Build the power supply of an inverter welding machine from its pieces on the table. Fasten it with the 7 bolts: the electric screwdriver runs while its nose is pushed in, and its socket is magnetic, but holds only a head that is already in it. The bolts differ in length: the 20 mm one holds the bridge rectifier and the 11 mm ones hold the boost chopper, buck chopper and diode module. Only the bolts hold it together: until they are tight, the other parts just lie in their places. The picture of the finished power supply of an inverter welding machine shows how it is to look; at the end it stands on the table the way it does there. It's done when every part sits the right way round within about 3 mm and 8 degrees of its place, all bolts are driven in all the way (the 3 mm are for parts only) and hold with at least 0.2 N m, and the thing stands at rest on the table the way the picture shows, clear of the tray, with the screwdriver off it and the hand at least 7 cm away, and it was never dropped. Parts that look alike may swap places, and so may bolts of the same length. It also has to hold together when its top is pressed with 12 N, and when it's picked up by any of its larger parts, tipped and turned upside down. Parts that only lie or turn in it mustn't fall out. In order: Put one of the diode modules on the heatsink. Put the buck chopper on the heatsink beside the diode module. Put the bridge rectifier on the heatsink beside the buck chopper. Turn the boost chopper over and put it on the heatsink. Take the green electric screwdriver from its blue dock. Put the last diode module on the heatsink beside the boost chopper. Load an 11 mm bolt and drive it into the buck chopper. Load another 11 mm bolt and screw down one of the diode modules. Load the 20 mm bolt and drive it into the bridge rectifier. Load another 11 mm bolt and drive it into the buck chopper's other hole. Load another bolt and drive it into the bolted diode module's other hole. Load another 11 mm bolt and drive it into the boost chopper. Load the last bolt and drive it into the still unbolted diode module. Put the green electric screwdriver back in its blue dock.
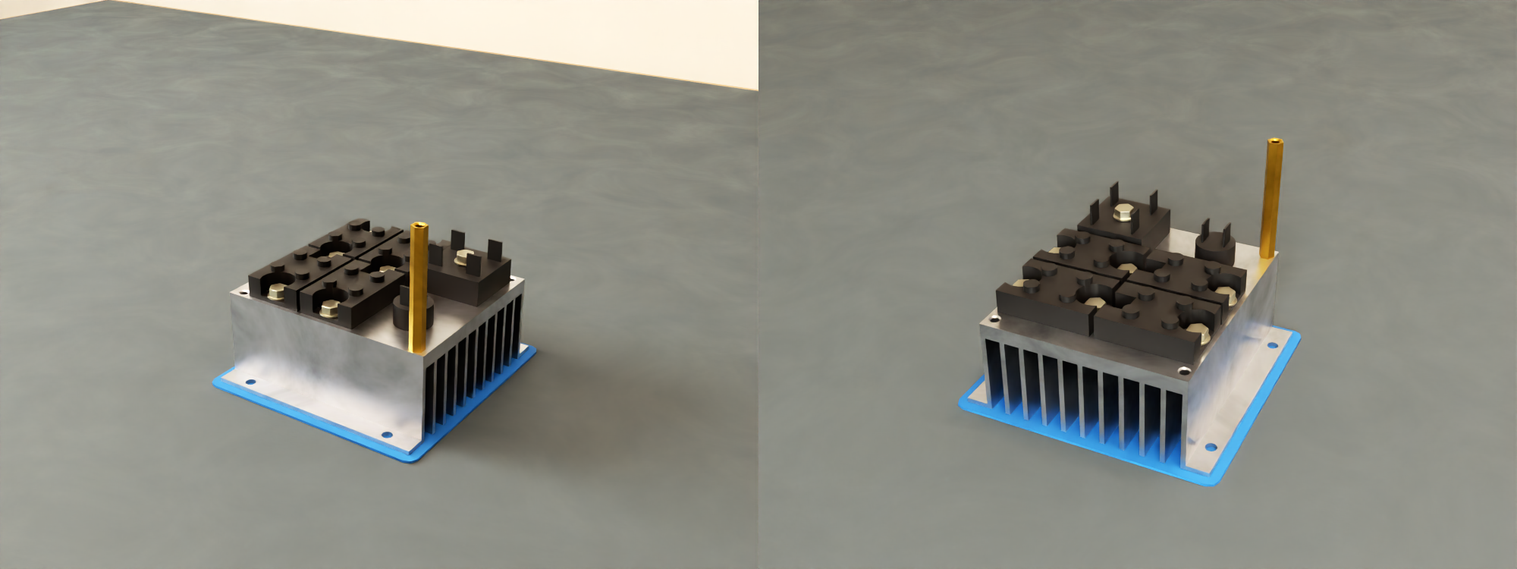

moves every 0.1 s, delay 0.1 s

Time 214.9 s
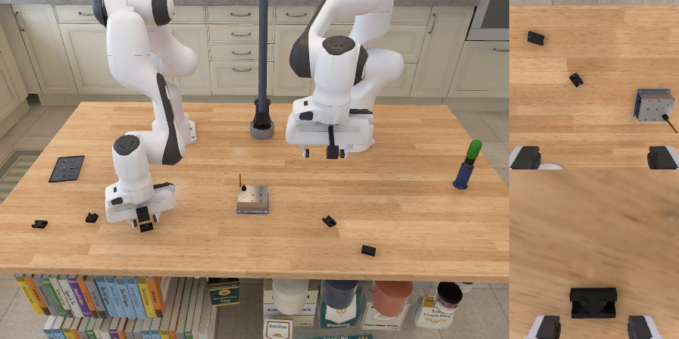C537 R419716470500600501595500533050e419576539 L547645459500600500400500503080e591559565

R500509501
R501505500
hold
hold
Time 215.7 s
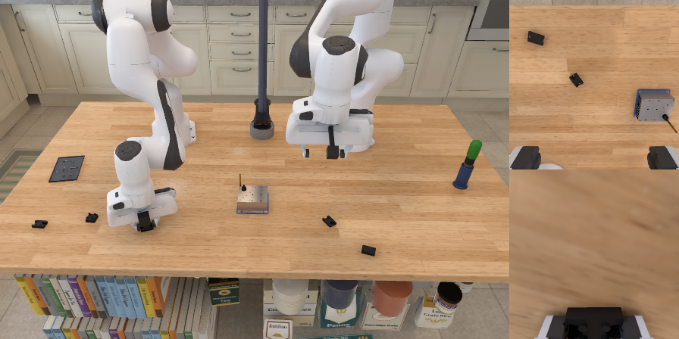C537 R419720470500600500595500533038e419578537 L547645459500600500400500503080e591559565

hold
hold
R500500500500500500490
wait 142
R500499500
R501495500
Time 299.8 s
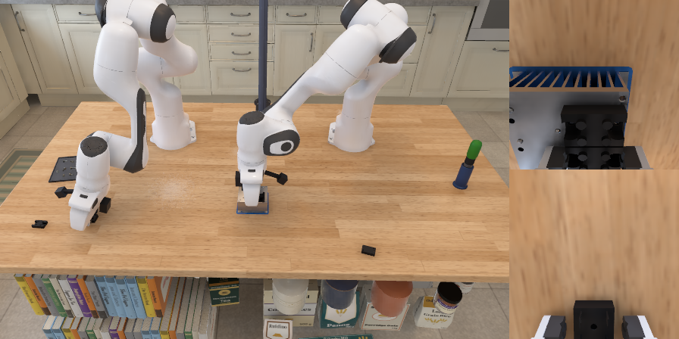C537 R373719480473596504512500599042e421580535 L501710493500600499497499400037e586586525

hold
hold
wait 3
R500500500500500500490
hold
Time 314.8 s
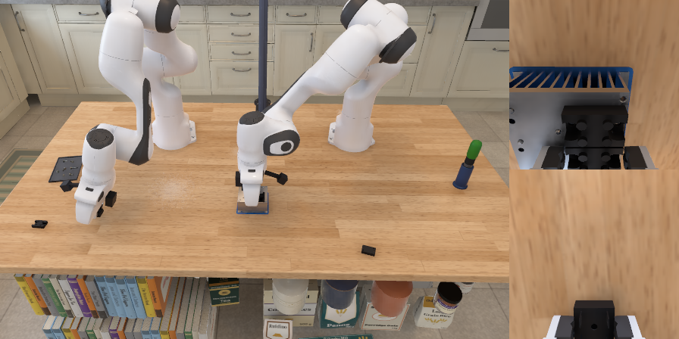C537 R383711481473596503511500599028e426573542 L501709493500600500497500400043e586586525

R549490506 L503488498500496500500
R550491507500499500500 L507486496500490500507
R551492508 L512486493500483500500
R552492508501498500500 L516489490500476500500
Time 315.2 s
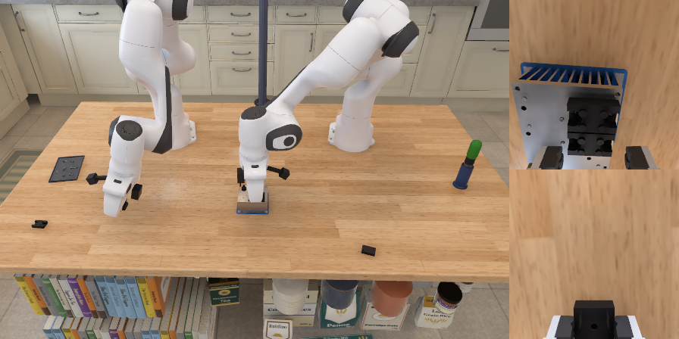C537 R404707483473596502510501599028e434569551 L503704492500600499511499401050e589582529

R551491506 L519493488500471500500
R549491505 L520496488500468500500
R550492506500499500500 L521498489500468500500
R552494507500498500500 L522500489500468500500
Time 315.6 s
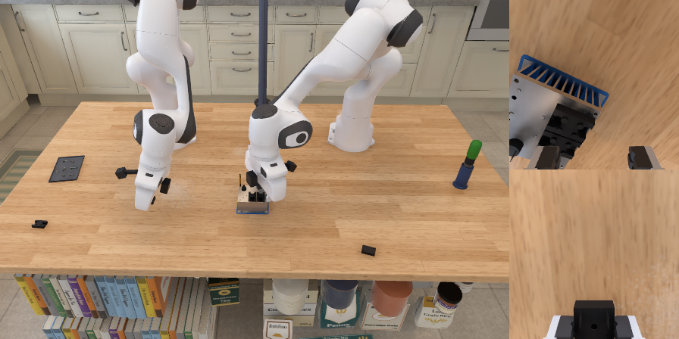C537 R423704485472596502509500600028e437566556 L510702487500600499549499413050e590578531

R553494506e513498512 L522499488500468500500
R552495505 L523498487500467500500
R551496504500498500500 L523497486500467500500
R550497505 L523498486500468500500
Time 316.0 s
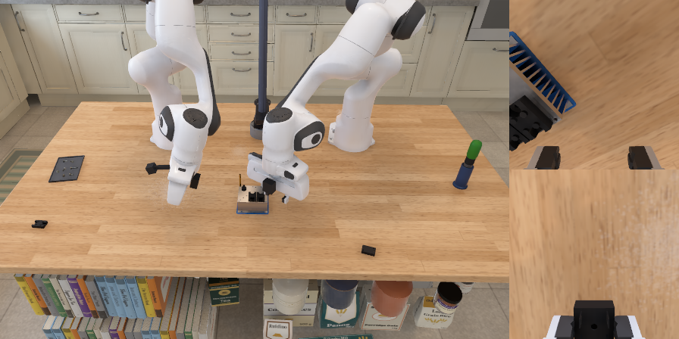C537 R448702488472596502507500600028e443565562 L521701481500600500588500452050e592575535

R550496506 L523499486500468500500
R549496508501499499500 L523499487500468500500
R550495508500498499500 L522499487499468500500
R550496508500498500500 L521501487499468500500
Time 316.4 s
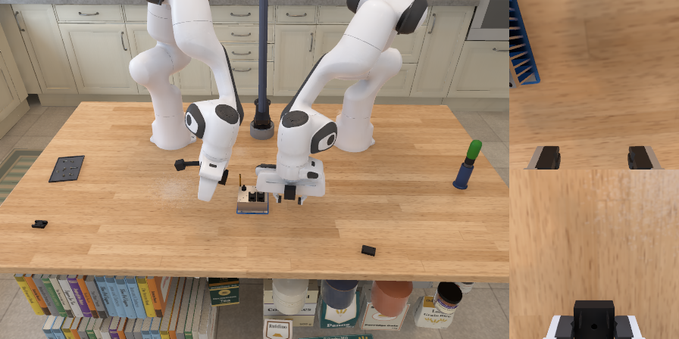C537 R469700491472596501505500600028e448566564 L531701475500600500600500499050e593573537

R549499507 L521501487500468500500
R546503506500499500500e522509502 L522500487500468500500
R538508505 L522498488500468500500
R528511504500499500500 L523498489500467500500
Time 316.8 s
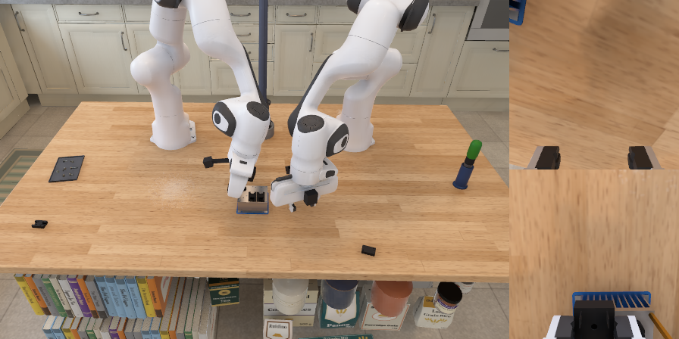C537 R488701493472596501504500600028e457570564 L540701470500600500589500546050e593572538

R515512502 L523499488500467500500
R507510501 L522501488500468500500
R502506499 L522501488500468500500
L522500488500468499500
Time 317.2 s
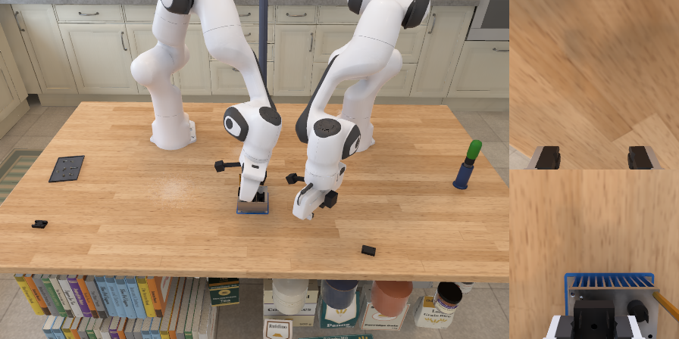C537 R493705494472596501503500600028e461573563 L549701465499600500556500583050e594572538

R500500500 L522501488500468499500
L521502488500468500500
L522502487500468500500
L521500487499468500500
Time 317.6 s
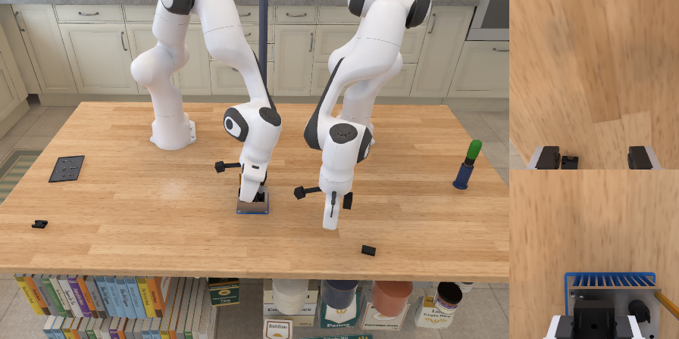C537 R493705494472596501503500600028e461573563 L559701459500600500511500599050e595572538

L521500488500468500500
L521500489500468500500
L522501488500468499500
L522502488500467499500
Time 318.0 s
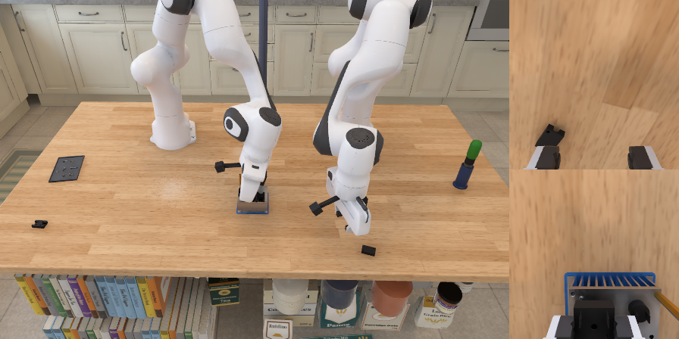C537 R493705494472596501503500600028e461573563 L568702454500600500463500593050e595573537

L522503487500467500500
L522504487500468500500
L520504487500468500500
L519505488500469500500
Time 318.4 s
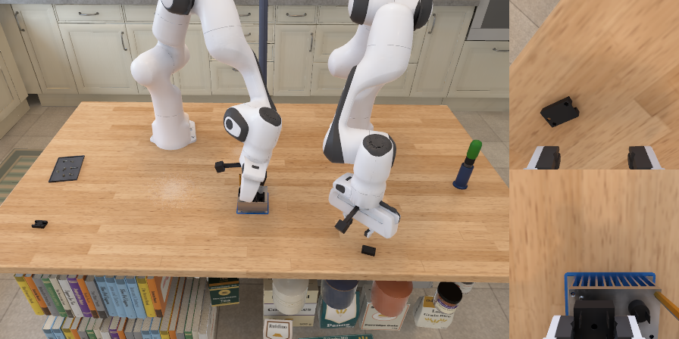C537 R493705494472596501503500600028e461573563 L577703448499600501423499564050e595575534

L518508489500474499500
L516511491500479499500
L509513494499487500500
L505512497499493500500
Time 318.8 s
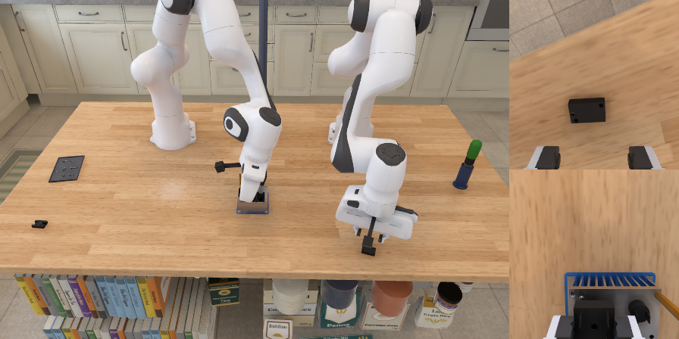C537 R493705494472596501503500600028e461573563 L583707445500600501407500537050e594578531

L502507499
hold
hold
L500500500
hold
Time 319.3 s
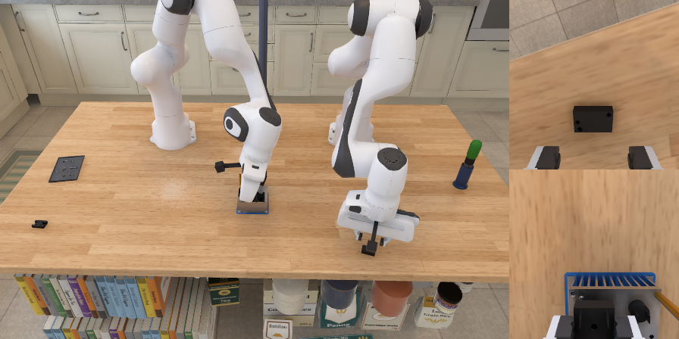C537 R493705494472596501503500600028e461573563 L584709444500600500406500534050e594580529

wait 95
L500502500
L500507500
R501502499 L501513500
R501504499 L501517500
R501505500 L501517500
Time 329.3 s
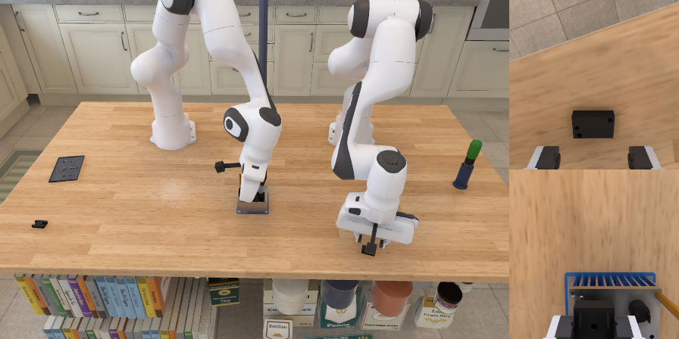C537 R493705493472596501503500600028e461573562 L584713444500600500406500534050e594582527

R500505500 L500515500
R500505500 L499512501
R500504499 L499509501
R501504500
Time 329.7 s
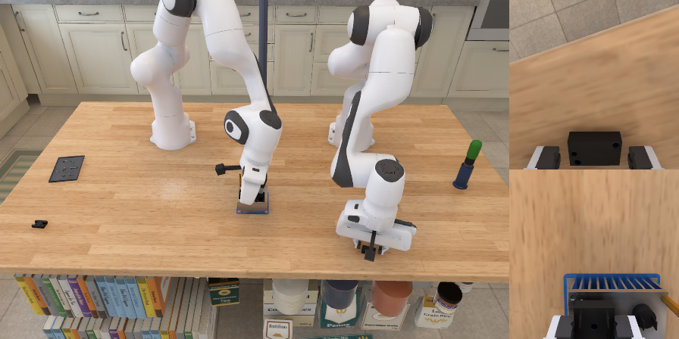C537 R493708493472596501504500600028e462574562 L584719444500600500406500534050e594586524

R501503500 L500501499
R500502500 L500500500500499500481
R500503500
L500500500500500500500
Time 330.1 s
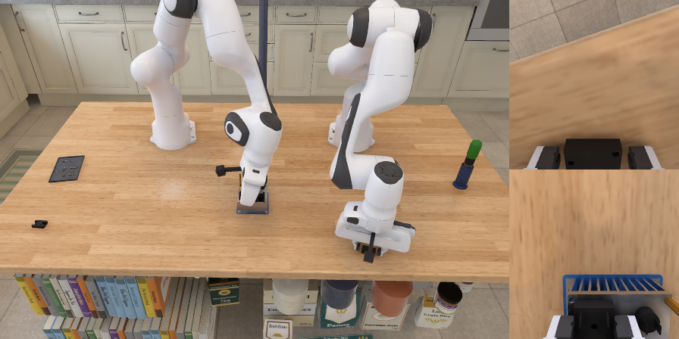C537 R493708493472596501503500600028e463575561 L584720444500600500406500533050e594586524

R501503499
hold
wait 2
R501502500 L500500500500500500490
hold
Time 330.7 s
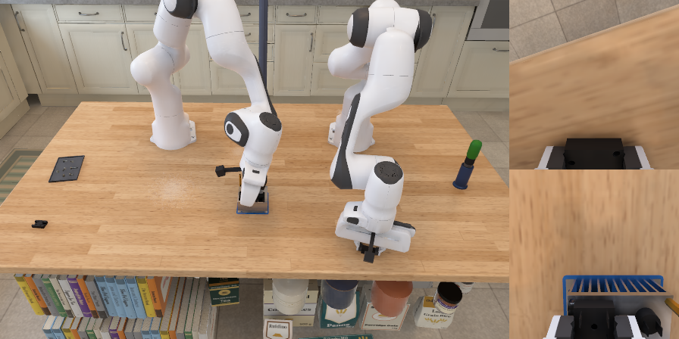C537 R493709493472596501503500600028e463575561 L584720444500600500406500534038e594586524

hold
R502501500
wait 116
R501501500 L500495501
L498489502500499502500
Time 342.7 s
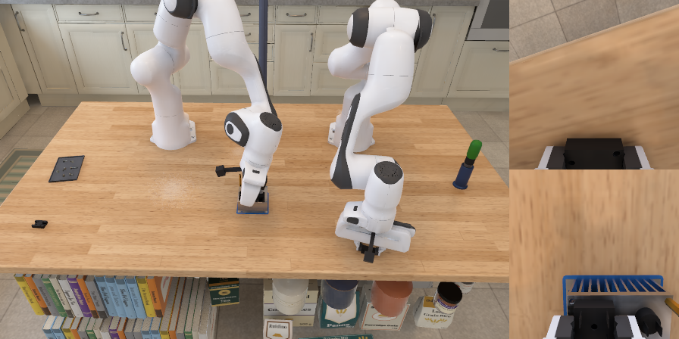C537 R493709493472596501503500600028e463575561 L584719444500600500406500534038e594585524

L491480504500497507500
R501501500500500499515 L483476509501495512500
R501501500500500499505 L473472515502492519500
L465471520503489525500e520481519
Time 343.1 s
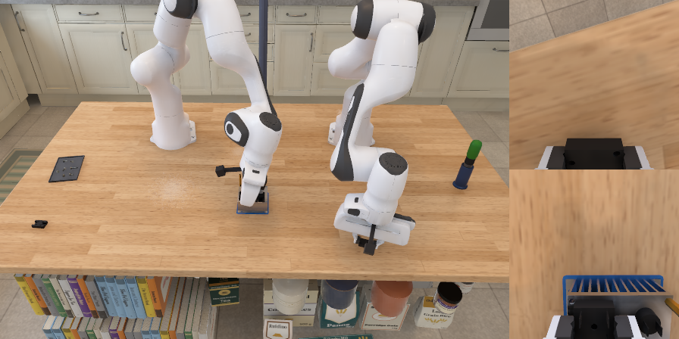C537 R493709493472596501503500600028e462575561 L580712446491600500405491530038e597581528

L460472522504488529500
R500499500 L458474523506489530500
L459474524508490530500
L459472524508490530500
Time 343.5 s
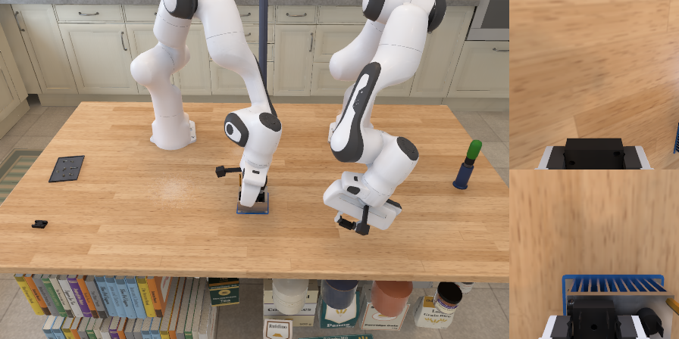C537 R493709493473596501503500600033e462575561 L562700457450586501414450510038e607573537

R500497500 L459472524509491530500
R499493499 L460473524510492530500
R500484499500501497500 L459472524511493530500
R500477498500503493505 L457471524512494531500
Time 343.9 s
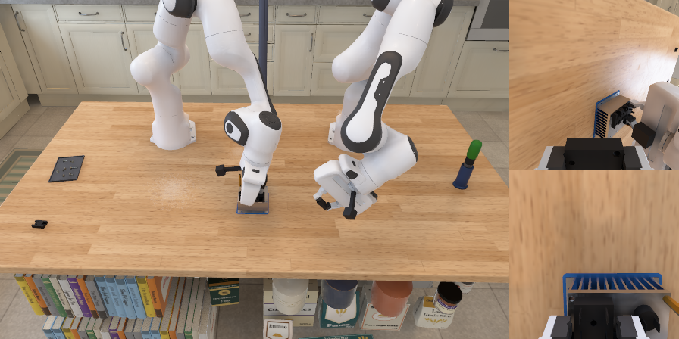C537 R493707493473596501503500600033e460573562 L545688467419558502442419491038e612571541

R501469498500505486500 L457471525513496531500
R501464498502508480500 L459473525513497530500
R501460497503510474500 L460472524513497530500
R502459497504511470500 L460471524513498530500
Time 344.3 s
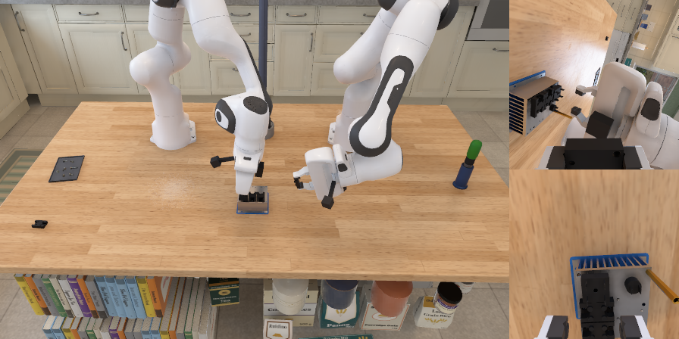C537 R494693493496600503512497599038e446564566 L527676478402519503481406472038e617574538

R502459497505511469500 L461471524513500530500
R502458498507511469500 L463472524512502528500
R502457498508510470500 L470476521510502524500
R502456497509510470500 L478481517508502518500
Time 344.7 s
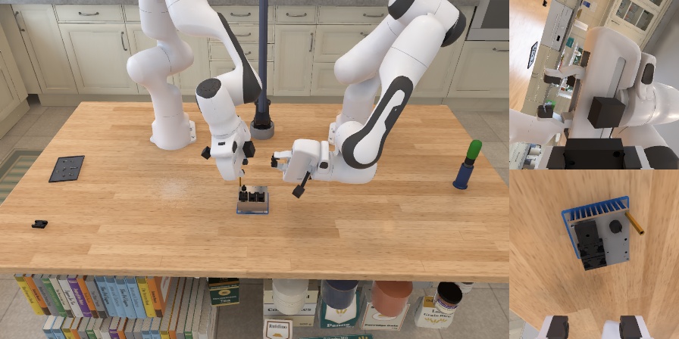C537 R494676492540591508523482596038e433559573 L512664488402479503518413455038e622583530

R503457497510509470500 L488489510505501511500
R504460497510508471500
R507469497509506476500
R510480498507504483500
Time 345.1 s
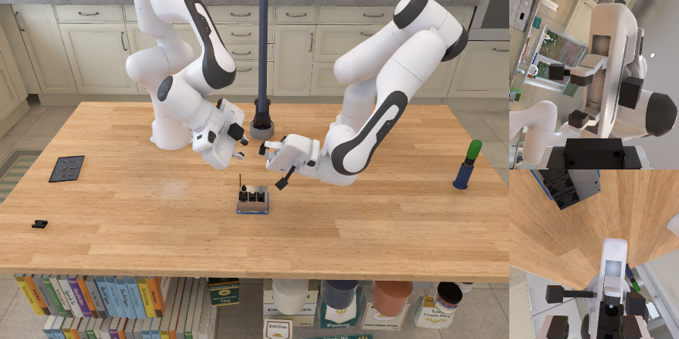C537 R495660491571570510524463590038e427557577 L507660491406466502529419449038e623586528

R511493499504502490500
R511502500502501495500
R507504500501500498500
hold
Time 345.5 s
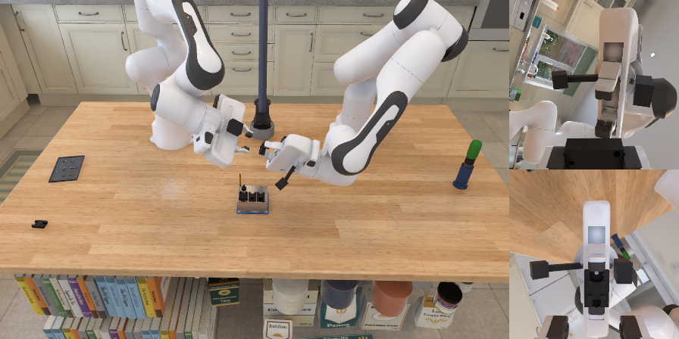C537 R500656490582556511520453586038e428558575 L507660491406466502529419449038e623586528

R500500500
hold
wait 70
R503501501
R508503501
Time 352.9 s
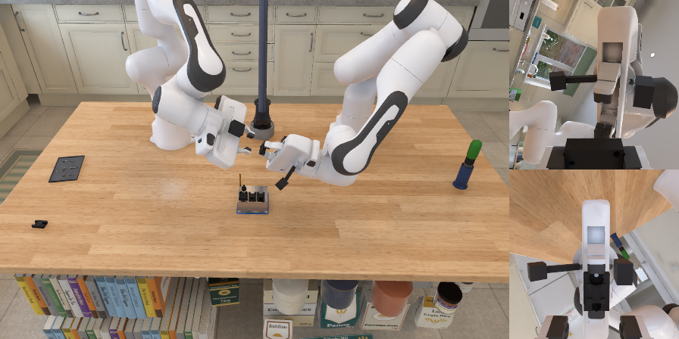C537 R500656490583555511520453586038e428558575 L507660491406466502529419449038e623586528

R512506501
R514507501
R513506501
R511505501
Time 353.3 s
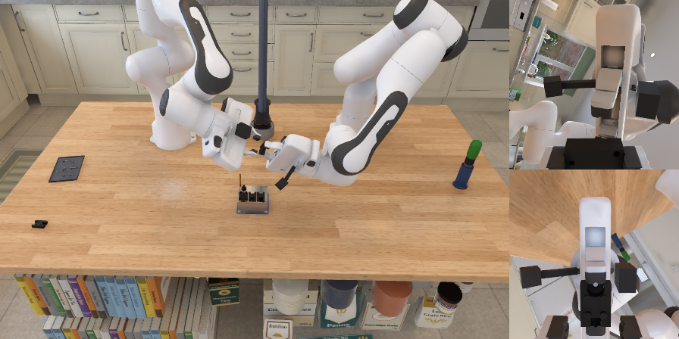C537 R506659491582555512520453586038e431559573 L507660491406466502529419449038e623586528

R507504501
R504503501
R502502500
hold
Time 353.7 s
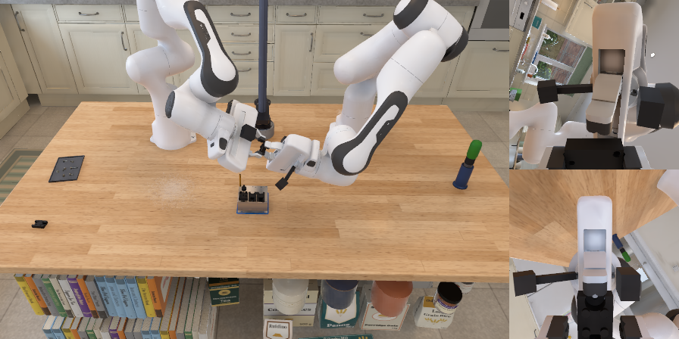C537 R508660491583555511520453586038e432559572 L507660491406466502529419449038e623586528

hold
R500500500500500500481
hold
hold
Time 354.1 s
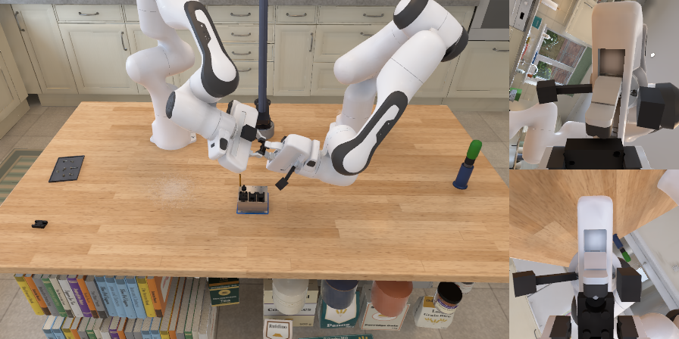C537 R508660491583555512519453586025e433559572 L508661491406466502529419449038e623586528

R499500500
hold
R499500500500500500491
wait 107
L500500500500500500514
L500500500500500500512
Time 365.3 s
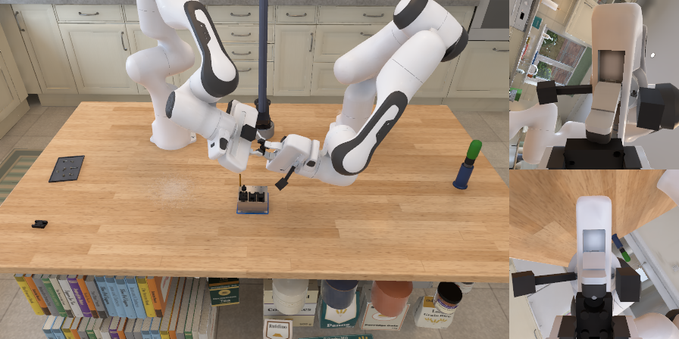C537 R508660491583555512519453586025e432559572 L507660491406466502528419449038e623586528

hold
R501500500
hold
hold
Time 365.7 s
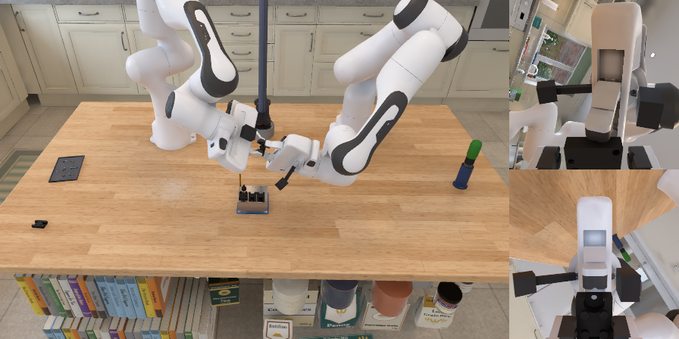C537 R508660491583555512520453586025e433559572 L507660491406466502529419449050e623586528

R499499500 L501500500
R496497499 L506503500
R492496498501501500500 L512506500
R490498500505504501500 L521507500498500500500
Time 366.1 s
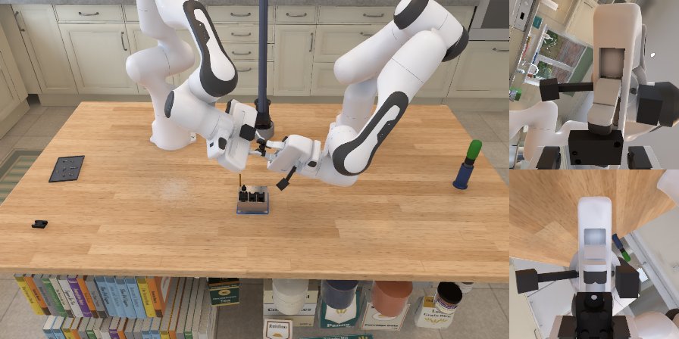C537 R507660491583555511520453586025e432559573 L510662491406466502529419449050e624586528

R491503502510507502500 L528507501496499500506
R495512505516510505500 L536505503491497500500
R499521507521514508500 L542504507486495499500
R502527509524516511500 L547502509482494498500
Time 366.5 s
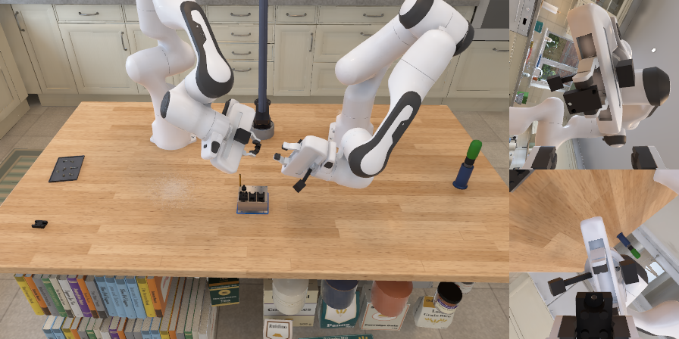C537 R504664492580558512536437569025e432559572 L524664493406467502530413461056e629584533

R503530508524517513500 L550501509480494497500
R503531508522517516500 L551500509479494496500
R503530508521516519500 L551499509479495495500
R504529509518515523500e519506495 L551499510480496494500
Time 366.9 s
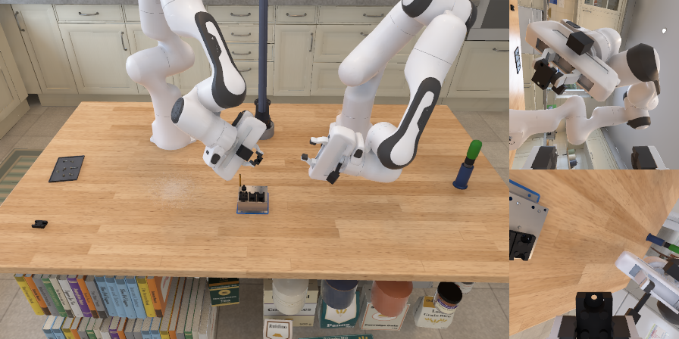C537 R505677496569571515564430532025e438561568 L546664496404473502527404492056e632575545

R504530509516515525500 L551499511480496493500
R504531509512513528500 L552500510480497491500
R502532507510511529500 L553500509481498490500
R503529507508508530500 L554501509482499489500
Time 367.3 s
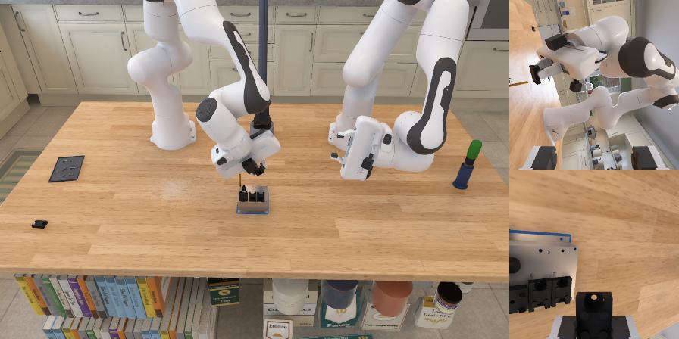C537 R507690499540589521591458504025e447565565 L568664500401486502514403521056e629567557

R503528507506506530500e532516496 L554502510482499488500
R502526506504503526500 L553502510482500487500
R500524505503501520500 L553501510483501485500
R499519502502500511500 L552501509484503484500
